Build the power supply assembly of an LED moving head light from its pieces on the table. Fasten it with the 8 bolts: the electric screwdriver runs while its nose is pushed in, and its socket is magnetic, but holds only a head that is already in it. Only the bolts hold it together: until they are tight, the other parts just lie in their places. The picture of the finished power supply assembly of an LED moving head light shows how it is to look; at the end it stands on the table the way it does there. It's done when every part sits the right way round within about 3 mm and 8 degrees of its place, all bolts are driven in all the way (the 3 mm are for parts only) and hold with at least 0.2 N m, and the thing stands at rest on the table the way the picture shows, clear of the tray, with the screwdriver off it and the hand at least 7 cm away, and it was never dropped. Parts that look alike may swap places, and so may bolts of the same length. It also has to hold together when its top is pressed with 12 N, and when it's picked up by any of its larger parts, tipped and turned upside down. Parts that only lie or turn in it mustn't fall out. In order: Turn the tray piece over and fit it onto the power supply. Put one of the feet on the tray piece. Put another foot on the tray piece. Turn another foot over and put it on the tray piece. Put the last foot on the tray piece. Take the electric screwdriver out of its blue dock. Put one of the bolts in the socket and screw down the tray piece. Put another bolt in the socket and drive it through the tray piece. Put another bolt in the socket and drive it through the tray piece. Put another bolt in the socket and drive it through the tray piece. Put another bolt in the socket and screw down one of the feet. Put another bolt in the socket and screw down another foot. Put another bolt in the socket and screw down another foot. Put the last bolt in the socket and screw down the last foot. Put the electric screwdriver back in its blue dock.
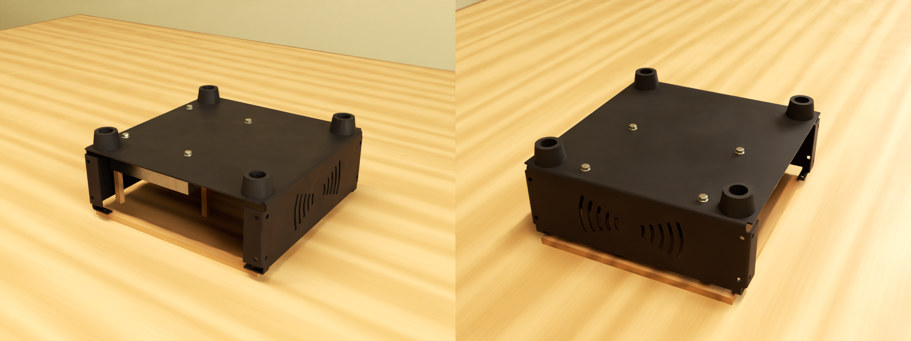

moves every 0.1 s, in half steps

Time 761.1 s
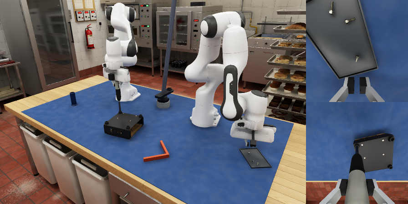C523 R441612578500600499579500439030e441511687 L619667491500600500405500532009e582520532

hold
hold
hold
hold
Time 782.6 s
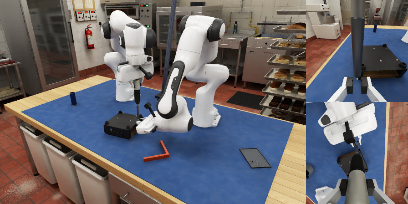C523 R476589513499600501425499433030e443531628 L476638513413517546547500588013e557524531

R501476518 L509500495
R502488540 L523500486
R501502562 L542502477497500500500
R498514579 L557506470490500501500
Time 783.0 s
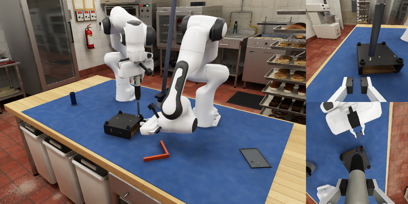C523 R476588523499600500425499433030e442525635 L482639510413518546547502588013e559523531

R496520589 L569508468476504501500
R496520592 L577512468460508499500
R496520592 L578514472452512499500
R496520592 L581518475449514499500
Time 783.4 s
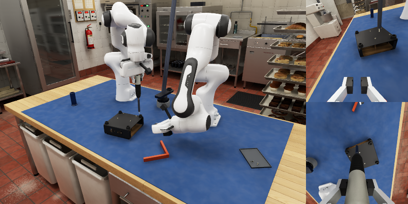C523 R475593542499600500425499433030e441516652 L498641504416531544552526581013e563521533

R496524592503498500500 L580516476446518499500
R495524590 L580514474446520499500
R495526576 L578512472448522497500
R497528555 L578512472449522496500
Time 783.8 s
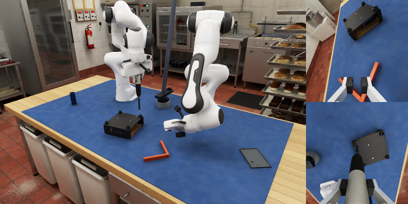C523 R474598559499600501426500433030e440512668 L515644498422548540562554557013e568518538

R499528534 L580512474451526495500
R501526516 L580518476451528495503
R501516504 L577518474453530495500
L576516472455530493500
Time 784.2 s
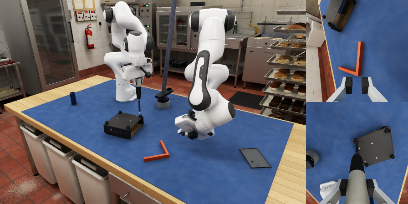C523 R474603563499600501426500433030e441511670 L532648493432564536572565522016e571516541

R500498500 L577512471455532493496
L580514474455536493500
L580514474459536492500
L578514472461538491500
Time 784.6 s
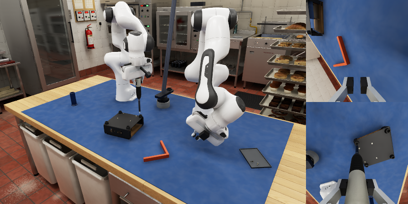C523 R474603563499600501426500433030e441511670 L549650488443577529576563482011e574515543

L578514472461540491500
L580514471462540489500
L578514472464542488500
L580514474465542486500
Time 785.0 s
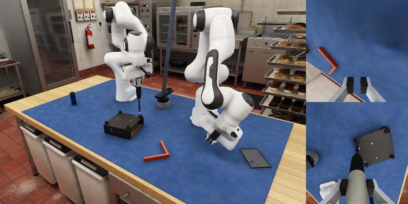C523 R474603563499600501426500433030e441511670 L566653482457588522568547444011e576515543

L581516475469544485500
L580516476471544484500
L578516475472546485500
L581516475474546484500
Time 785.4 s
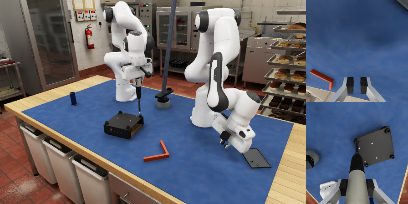C523 R474603563499600501426500433030e441511670 L583656477473595514548526416011e578516541

L583516474475546482500
L580514474478548480503
L580514474481548480500
L577514474482548478500
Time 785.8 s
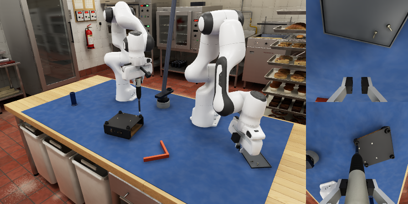C523 R474603563499600501426500433030e441511670 L600659472489599506518508402014e581518537

L568520476485542481496
L553528483489532486500
L533534488493520490500
L514534495
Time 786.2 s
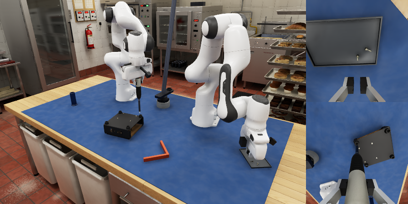C523 R474603563499600501426500433030e441511670 L610665469499600500497500400010e584522530

L503524497
hold
hold
hold
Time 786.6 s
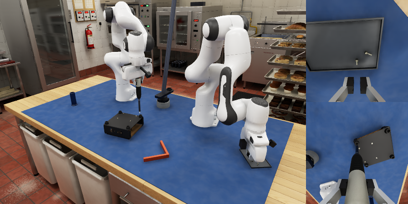C523 R474603563499600501426500433030e441511670 L610667469499600500497500400010e584524527

hold
hold
hold
hold
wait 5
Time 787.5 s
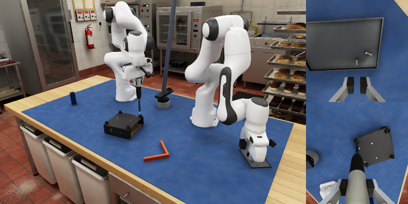C523 R474603563499600501426500433030e441511670 L610667469499600500497500400010e584524527

hold
hold
hold
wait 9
R503502497
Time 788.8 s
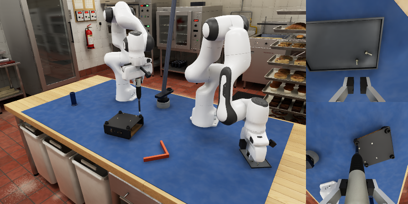C523 R474603563499600501426500433030e441511670 L610667469499600500497500400010e584524527

R506510494
R506520494
R503524497
R500522500
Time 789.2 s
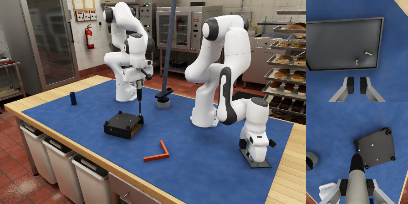C523 R475607562499600501426500433030e441512667 L610667469500600500497500400010e584524527

R500514500
R500510500
R500508500
R499506501
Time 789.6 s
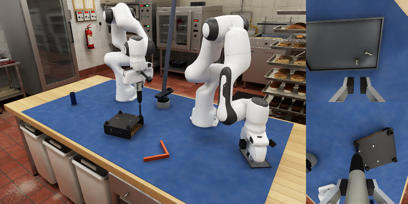C523 R475610562499600501426500433030e441512666 L610667469499600500497500400010e584524527

R497504500
hold
R501502499
R504500502
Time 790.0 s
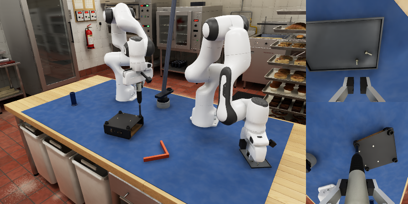C523 R475610562499600501426500433030e441512666 L610667469499600500497500400010e584524527

R501500504
R497500506
R494500503
R494500500
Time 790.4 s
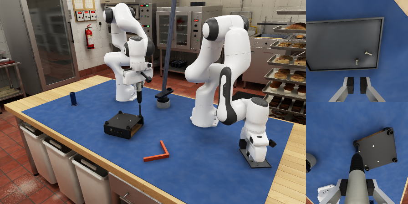C523 R475610562499600500426500433030e441512667 L610667469499600500497500400010e584524527

R496502496
R502502496
R504500499
R504500502
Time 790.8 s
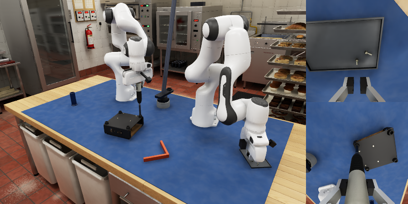C523 R475610562499600501426500433030e441512666 L610667469499600500497500400010e584524527

R501500504
hold
R497500503
R497500500
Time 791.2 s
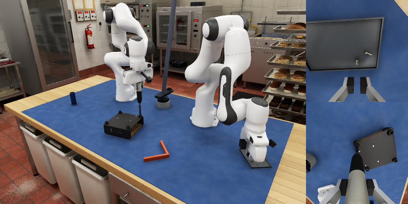C523 R475610562499600500426500433030e441512667 L610667469499600500497500400010e584524527

R499500499
hold
hold
hold
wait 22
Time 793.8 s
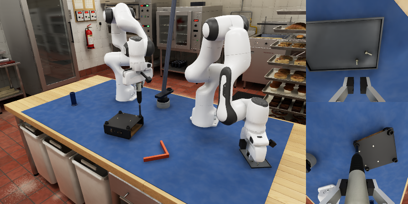C523 R475610562499600501426500433030e441512666 L610667469499600500497500400010e584524527

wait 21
R500502500
R500506500
R500508503
hold
R500508503
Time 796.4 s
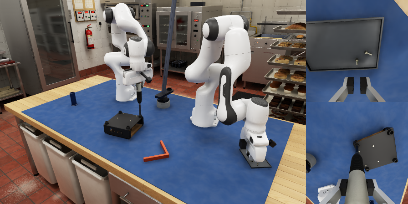C523 R475611562499600501426500433030e441512666 L610667469499600500497500400010e584524527

hold
R498508504
hold
hold
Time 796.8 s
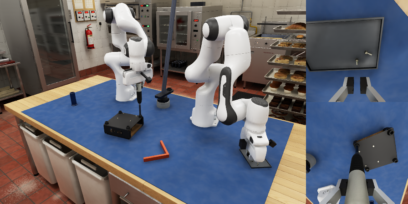C523 R475611562499600500426500433030e441512667 L610667469499600500497500400010e584524527

R499508501
hold
hold
hold
